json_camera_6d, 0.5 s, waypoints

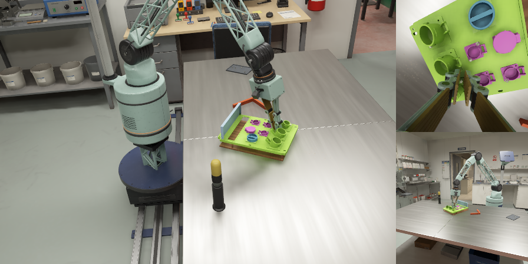R 346 -30 1537, 31 80 52, -54 -30 78, 10. Base. Camera 1708, -9 -82 -57
{"arm": {"position": [0.346, -0.030, 1.537], "rotation": [-0.780, 0.527, -0.338, -0.543, -0.299, 0.785], "gripper": 0.010}, "base": [0.000, 0.000, 0.000]}

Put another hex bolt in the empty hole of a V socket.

{"arm": {"position": [0.338, -0.043, 1.528], "rotation": [-0.780, 0.524, -0.341, -0.543, -0.297, 0.786], "gripper": 0.010}, "base": [0.000, 0.000, 0.000]}
